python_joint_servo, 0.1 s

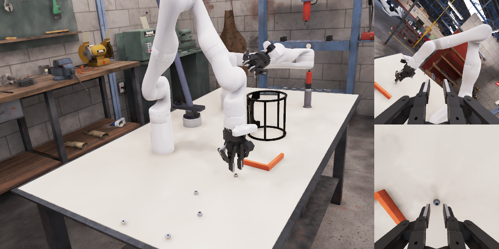R joints -23 36 -17 114 18 32 144, 453 -410 53, 0 0 -100, -51 -86 0, 26. L joints -23 92 -103 125 -49 -18 90, 376 -102 347, 0 -100 0, -71 0 70, 26. Camera 917 -1345 588, -54 77 -34, 83 55 -8
right.servo_j([-0.410, 0.634, -0.288, 1.988, 0.316, 0.565, 2.507])
right.gripper.move(0.026)
left.servo_j([-0.395, 1.614, -1.803, 2.183, -0.856, -0.311, 1.578])
left.gripper.move(0.026)

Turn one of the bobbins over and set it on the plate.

right.servo_j([-0.409, 0.636, -0.287, 1.988, 0.317, 0.562, 2.506])
right.gripper.move(0.029)
left.servo_j([-0.395, 1.622, -1.801, 2.183, -0.858, -0.308, 1.579])
